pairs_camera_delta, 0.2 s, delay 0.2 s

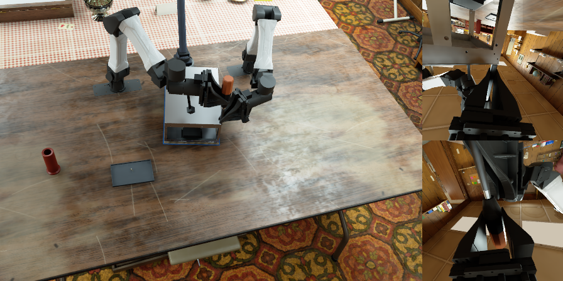R 47 -144 1490, 100 7 6, 2 -77 64, 36. L 41 -78 1572, -89 38 -27, 46 71 -53, 10. Camera 2071, 9 -62 -78

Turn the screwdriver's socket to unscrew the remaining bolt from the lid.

R: position x=+0 y=+0 z=+0 grip=-10 | L: position x=-1 y=+0 z=+0 rotation rx=+1.3 ry=-8.8 rz=-10.6 grip=-10
